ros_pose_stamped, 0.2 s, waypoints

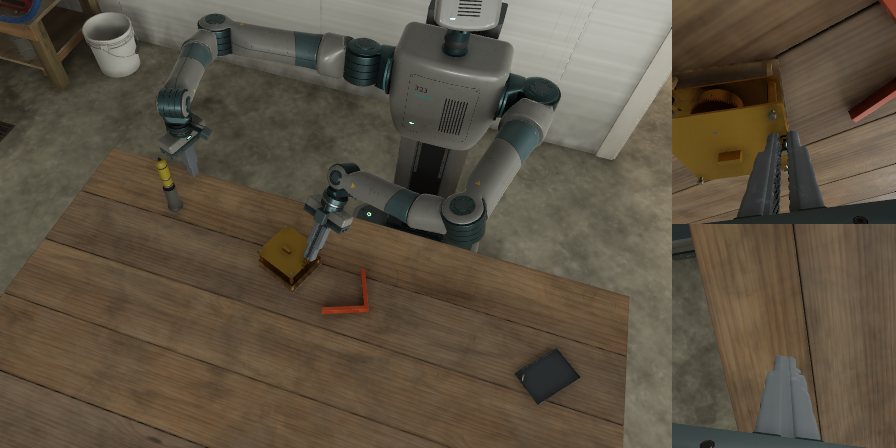R 442 -623 216, 0 0 -100, 95 -30 0, 0. L 531 -237 102, 51 -20 -84, 36 93 0, 8. Base. Camera 1308 65 1468, -54 -16 -82, -32 95 2
right_pose: {position: {x: 0.4425, y: -0.6232, z: 0.2160}, orientation: {x: -0.806, y: -0.592, z: -0.001, w: 0.001}}
right_gripper: {position: 0.0000}
left_pose: {position: {x: 0.5308, y: -0.2371, z: 0.1024}, orientation: {x: 0.175, y: 0.943, z: -0.053, w: 0.279}}
left_gripper: {position: 0.0082}
base: {forward: 0.0000, left: 0.0000, turn_left: 0.000}

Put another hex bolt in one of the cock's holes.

right_pose: {position: {x: 0.4426, y: -0.6232, z: 0.2158}, orientation: {x: -0.806, y: -0.592, z: -0.001, w: 0.001}}
right_gripper: {position: 0.0004}
left_pose: {position: {x: 0.5297, y: -0.2374, z: 0.1003}, orientation: {x: 0.175, y: 0.943, z: -0.053, w: 0.279}}
left_gripper: {position: 0.0000}
